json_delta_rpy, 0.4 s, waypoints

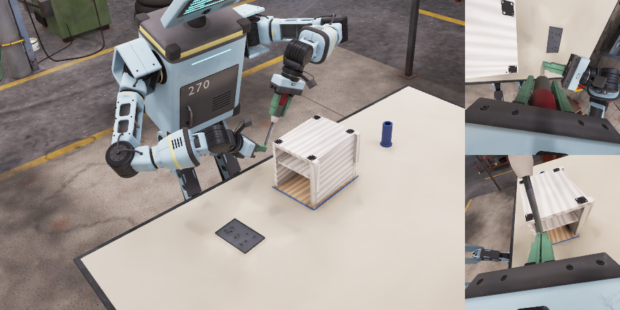R 439 -30 239, 0 83 -56, 100 0 0, 1. L 442 41 351, -2 -47 -88, -1 -88 47, 36. Base. Camera 1652 -916 1272, -69 44 -57, 59 80 -10

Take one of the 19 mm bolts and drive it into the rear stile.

{"right": {"position": {"x": -0.6, "y": 0.3, "z": -0.2}, "rotation": {"roll": 0.1, "pitch": 0.0, "yaw": 0.1}, "grip": 0.00}, "left": {"position": {"x": -0.7, "y": 0.8, "z": -0.5}, "rotation": {"roll": 2.2, "pitch": 8.9, "yaw": 18.8}, "grip": 0.23}, "base": {"forward": 0.0, "left": 0.2, "turn_left": 0.0}}
